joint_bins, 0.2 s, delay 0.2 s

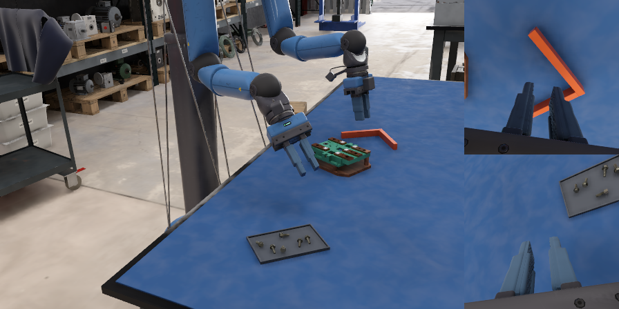R joints 30 -5 102 1 -50 -157, 500 -459 103, 63 -37 -68, -70 -65 -30, 22. L joints -26 10 92 0 -88 10, 501 8 80, 20 -10 -97, 28 96 -4, 22. Torso joints 716. Base. Camera 846 -1384 559, -47 79 -39, 87 49 -6

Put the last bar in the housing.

128 128 128 128 128 128 61 148 127 128 127 129 118 71 128 128 128 128
